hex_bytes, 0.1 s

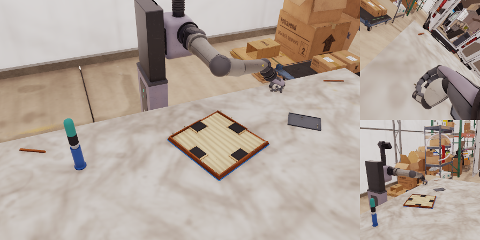R 493 887 1384, -1 99 13, 100 0 1, 0, tips 15 34 90, 16 45 91, 5 37 57, -8 35 51. Base. Camera 914, 0 61 79, 100 0 0

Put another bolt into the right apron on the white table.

800800800800800800FF5800800800800800800800800800800800800800800800
